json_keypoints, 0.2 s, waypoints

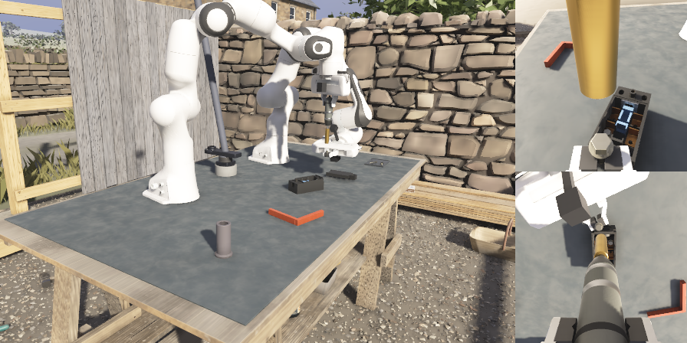R 448 91 346, 0 0 -100, 88 -47 1, 31. L 451 109 134, -7 -98 -21, -100 8 -3, 5. Camera 1057 -1378 490, -52 81 -27, 84 54 2
{"right": {"points": [447.6, 91.5, 466.0, 425.9, 103.2, 345.9, 470.4, 79.2, 346.1]}, "left": {"points": [458.9, 225.6, 159.0, 438.5, 109.5, 133.6, 463.0, 107.6, 134.5]}}

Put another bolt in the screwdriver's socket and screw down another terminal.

{"right": {"points": [448.5, 95.5, 466.2, 440.2, 100.3, 346.2, 457.8, 90.8, 346.3]}, "left": {"points": [457.9, 221.4, 157.3, 440.8, 104.3, 134.7, 460.8, 103.0, 135.2]}}
